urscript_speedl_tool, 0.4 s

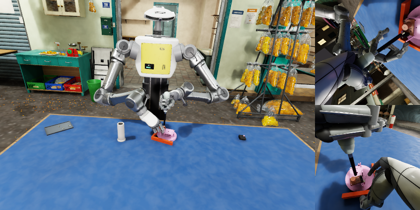R 28 573 880, 28 86 43, 68 14 -72, 43, tips 12 10 131, 16 91 132, 7 47 80, -11 44 71. L 64 417 839, -15 10 -98, 98 -11 -16, 0, tips 18 -47 133, 18 -60 134, 7 -42 81, -10 -39 76. Base. Camera 628, 2 43 90, 100 -5 0

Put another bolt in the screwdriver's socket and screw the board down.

speedl(in_tool([0.000, 0.000, 0.000, 0.00, 0.00, 0.00]), a=5) # right
rq_move(151) # right
set_thumb([0.000, 0.000, 0.000]) # right
set_index([0.000, 0.000, 0.000]) # right
set_middle([0.000, 0.000, 0.000]) # right
set_ring([0.000, 0.000, 0.000]) # right
speedl(in_tool([-0.004, -0.052, -0.041, 0.26, -0.01, 0.10]), a=5) # left
rq_move(255) # left
set_thumb([0.000, 0.000, 0.000]) # left
set_index([0.000, 0.000, 0.000]) # left
set_middle([0.000, 0.000, 0.000]) # left
set_ring([0.000, 0.000, 0.000]) # left
set_base([0.000, 0.000, 0.000])
